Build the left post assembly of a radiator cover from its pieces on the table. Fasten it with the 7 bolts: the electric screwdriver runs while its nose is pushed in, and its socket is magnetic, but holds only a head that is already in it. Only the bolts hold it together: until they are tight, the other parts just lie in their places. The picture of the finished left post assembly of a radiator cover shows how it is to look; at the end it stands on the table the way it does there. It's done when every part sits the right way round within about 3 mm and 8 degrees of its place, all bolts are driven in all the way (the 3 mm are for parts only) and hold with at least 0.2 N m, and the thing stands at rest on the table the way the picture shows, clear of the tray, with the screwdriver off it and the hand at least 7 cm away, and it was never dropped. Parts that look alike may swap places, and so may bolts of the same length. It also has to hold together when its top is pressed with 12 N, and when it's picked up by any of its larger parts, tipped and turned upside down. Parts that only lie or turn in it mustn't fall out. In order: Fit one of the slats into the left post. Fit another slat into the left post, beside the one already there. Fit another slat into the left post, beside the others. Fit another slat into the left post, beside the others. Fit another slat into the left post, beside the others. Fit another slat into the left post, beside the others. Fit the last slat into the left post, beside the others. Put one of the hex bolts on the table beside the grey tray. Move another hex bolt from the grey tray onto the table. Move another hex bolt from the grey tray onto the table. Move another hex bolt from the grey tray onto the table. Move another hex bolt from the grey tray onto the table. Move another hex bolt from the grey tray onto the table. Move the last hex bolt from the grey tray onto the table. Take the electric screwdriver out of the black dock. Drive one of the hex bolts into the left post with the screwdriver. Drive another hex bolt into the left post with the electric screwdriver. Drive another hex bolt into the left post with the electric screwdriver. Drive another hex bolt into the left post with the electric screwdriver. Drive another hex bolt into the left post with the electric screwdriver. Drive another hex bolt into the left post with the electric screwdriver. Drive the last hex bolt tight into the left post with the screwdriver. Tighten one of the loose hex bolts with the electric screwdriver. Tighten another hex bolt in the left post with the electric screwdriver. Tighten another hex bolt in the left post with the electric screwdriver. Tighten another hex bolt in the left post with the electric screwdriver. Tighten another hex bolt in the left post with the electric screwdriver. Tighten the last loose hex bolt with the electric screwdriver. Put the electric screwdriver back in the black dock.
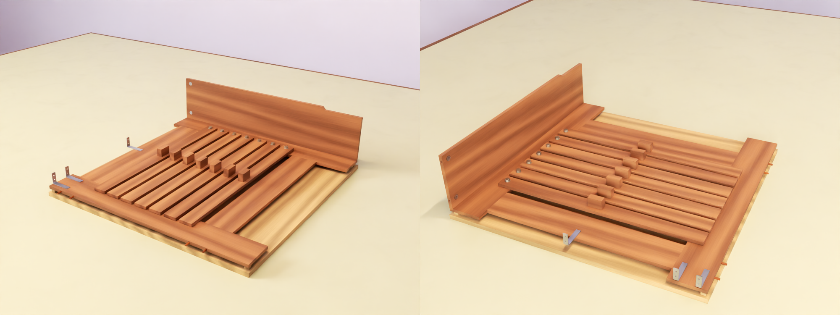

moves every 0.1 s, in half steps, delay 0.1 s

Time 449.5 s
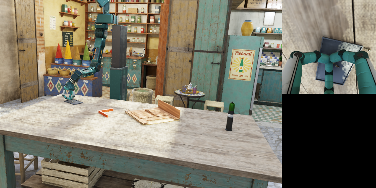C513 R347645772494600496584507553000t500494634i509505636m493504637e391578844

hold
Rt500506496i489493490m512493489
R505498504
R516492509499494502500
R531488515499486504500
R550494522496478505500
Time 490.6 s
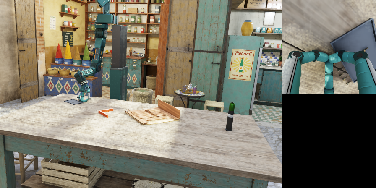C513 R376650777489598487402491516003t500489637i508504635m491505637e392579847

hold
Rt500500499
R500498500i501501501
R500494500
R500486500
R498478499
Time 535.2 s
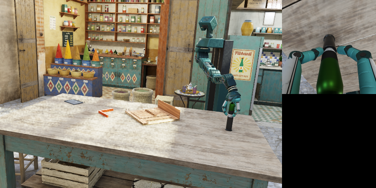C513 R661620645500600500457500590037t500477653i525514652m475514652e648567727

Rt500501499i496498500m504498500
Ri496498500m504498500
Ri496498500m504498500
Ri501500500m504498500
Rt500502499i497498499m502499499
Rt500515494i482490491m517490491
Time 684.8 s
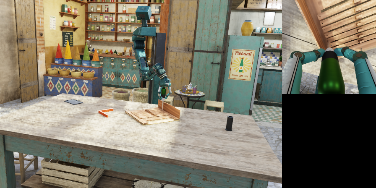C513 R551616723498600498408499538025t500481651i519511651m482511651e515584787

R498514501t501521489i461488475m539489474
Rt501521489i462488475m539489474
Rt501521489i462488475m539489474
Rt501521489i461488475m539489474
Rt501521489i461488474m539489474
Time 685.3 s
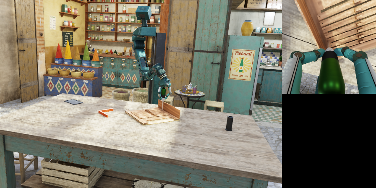C513 R551616722499600498408499538025t500481651i519511651m482511651e515584787

Rt501521489i461488475m539489474
R501512502t501521489i462488475m539489474
Rt501521489i462488475m539489474
Rt501521489i462488475m539489474
Rt501521489i462488475m539489474
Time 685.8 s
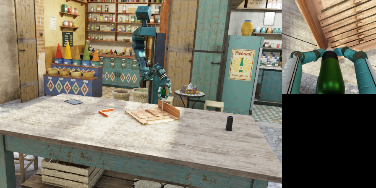C513 R551617722499600498408499538025t500481651i519511651m482511651e515584787

Rt501521489i462488475m539489474
Rt501521489i462488475m539489474
Rt501521489i462488475m539489474
Rt501521489i462488475m539489474
Rt501521489i462488475m539489474
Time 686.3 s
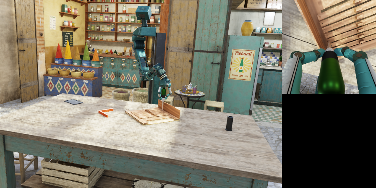C513 R551617722498600498408499538025t500481651i519511651m482511651e515585787

Rt501521489i462488475m539489474
R498510501t501521489i462488475m539489474
Rt501521489i462488475m539489474
R498512501t501521489i462488475m539489474
Rt501521489i462488475m539489474
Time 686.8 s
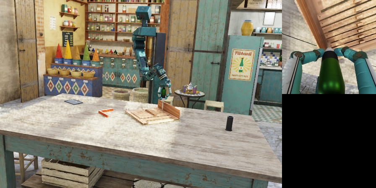C513 R551617722498600498408499538025t500481651i519511651m482511651e515585787

Rt501521489i462488475m539489474
Rt501521489i462488475m539490474
R498506501t501521489i462488475m539490474
R498502501t501521489i462488475m539489474
R500500500t501521489i461488475m539490475
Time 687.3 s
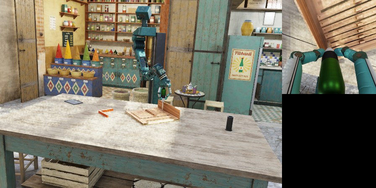C513 R551617722498600499407499538025t500481651i519511651m482511651e515585787

R500498500t501521489i461488475m539490475
Rt501521489i462488475m539489475
Rt501521489i462488475m539489474
Rt501521489i461488474m539489474
Rt501521489i461488474m539490474
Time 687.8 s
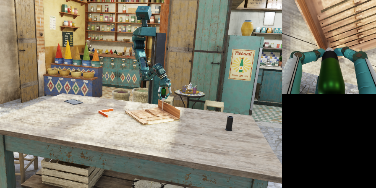C513 R551616722498600499408499538025t500481651i519511651m482511651e515584787

Rt501521489i462488475m539490475
Rt501521489i462488475m539490475
Rt501521489i462488475m539489475
Rt501521489i461488474m539489474
Rt501521489i461488474m539490474
Rt501521489i462488475m539490475
Rt501521489i462488475m539490475
Rt501521489i461488475m539490475
Rt501521489i461488474m539490474
Rt501521489i461488475m539490475
Rt501521489i462488475m539490475
Rt501521489i462488475m539490475
Rt501521489i461488475m539490475
Rt501521489i461488474m539490474
Rt501521489i461488475m539490475
Rt501521489i462488475m539490475
Rt501521489i462488475m539490475
Rt501521489i461488475m539490475
Rt501521489i461488474m539490474
Rt501521489i461488475m539490475
R501500502t501521489i462488475m539490475
Rt501521489i462488475m539490475
R501496502t501521489i461488475m539490475
R499492503t501521489i461488474m539490474
R499486503t501521489i461488474m539489474
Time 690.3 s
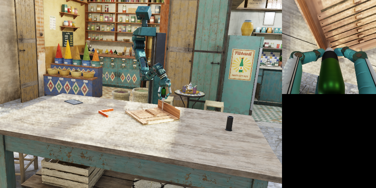C513 R551616723498600499408499538025t500481651i519511651m482511651e515584787

R499478503t501521489i461488474m539489474
R499470503t501521489i461488474m539489474
R497466503t501521489i461488474m539489474
R499468503t501521489i461488474m539489474
R499478503t501521489i461488474m539489474
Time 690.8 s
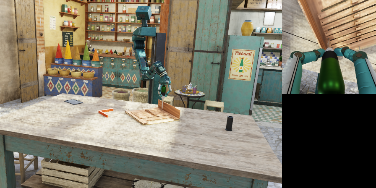C513 R551610723498600499408499538025t500481651i519511651m482511651e516583785

R499486503t501521489i461488474m539489474
Rt501521489i461488474m539489474
Rt501521489i461488474m539489474
Rt501521489i461488474m539489474
Rt501521489i461488474m539489474
Rt501521489i461488474m539489474
Rt501521489i461488474m539489474
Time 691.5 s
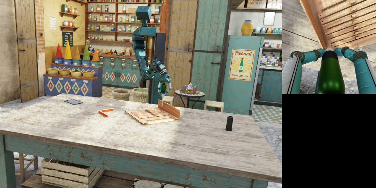C513 R551608724498600499408499538025t500481651i519511651m482511651e516582785

Rt501521489i461488474m539489474
Rt501521489i461488474m539489474
Rt501521489i461488474m539489474
Rt501521489i461488474m539489474
Rt501521489i461488474m539489474
Rt501521489i461488474m539489474
Rt501521489i461488474m539489474
Rt501521488i461488474m539489474
Rt501521488i461488474m539489474
Rt501521489i461488474m539489474
Rt501521489i461488474m539489474
Rt501521489i461488474m539489474
Rt501521489i461488474m539489474
Rt501521489i461488474m539489474
Rt501521489i461488474m539489474
Rt501521489i461488474m539489474
Rt501521489i461488474m539489474
Rt501521489i461488474m539489474
Rt501521489i461488474m539489474
Rt501521489i461488474m539489474
Rt501521489i461488474m539489474
Rt501521489i461488474m539489474
Rt501521489i461488474m539489474
Rt501521489i461488474m539489474
Rt501521489i461488474m539489474
Rt501521489i461488474m539489474
Rt501521489i461488474m539489474
Rt501521489i461488474m539489474
Rt501521489i461488474m539489474
Rt501521489i461488474m539489474
Rt501521489i461488474m539489474
Rt501521489i461488474m539489474
Rt501521489i461488474m539489474
Rt501521489i461488474m539489474
Rt501521489i461488474m539489474
Rt501521489i461488474m539489474
Rt501521488i461488474m539489474
Rt501521488i461488474m539489474
Rt501521489i461488474m539489474
Rt501521489i461488474m539489474
Rt501521489i461488474m539489474
Rt501521489i461488474m539489474
Rt501521489i461488474m539489474
Rt501521489i461488474m539489474
Rt501521489i461488474m539489474
Rt501521489i461488474m539489474
R497494499t501521489i461488474m539489474
R490480497t501521489i461488474m539489474
R476470494499502498500t501521489i461488474m539489474
R450474485500506496500t501521489i461488474m539489474
R424488479499510492500t501521489i461488474m539489474
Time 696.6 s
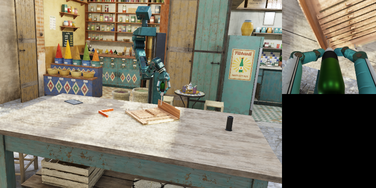C513 R547604722499600499408500539025t500481651i519511651m482511651e515581783

R406496475498510490500t501521489i461488474m539489474
R397502474498510490500t501521488i461488474m539489474
R395500475499512492500t501521489i461488474m539489474
R397500481497512492500t501521489i461488474m539489474
R394500486495510491500t501521489i461488474m539489474
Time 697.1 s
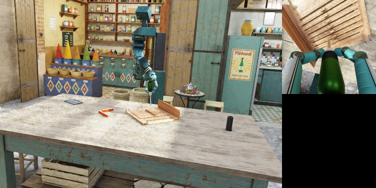C513 R519604715508600497413509549025t500481651i519511651m482511651e497583782

R391502489494510489500t501521489i461488474m539489474
R388506497492510490500t501521489i461488474m539489474
R388510503491510493500t501521489i461488474m539489474
R392510512491508493500t501521489i461488474m539489474
R394508520488508492500t501521489i461488474m539489474
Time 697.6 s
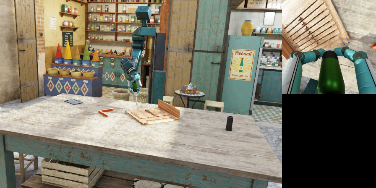C513 R489606714517598488419520555025t500481651i519511651m482511651e480585786

R398510525486508492500t501521489i461488474m539489474
R402512528485508493500t501521489i461488474m539489474
R399514531483506495500t501521489i461488474m539489474
R397514534482506496500t501521489i461488474m539489474
R401514537480508497500t501521489i461488474m539489474
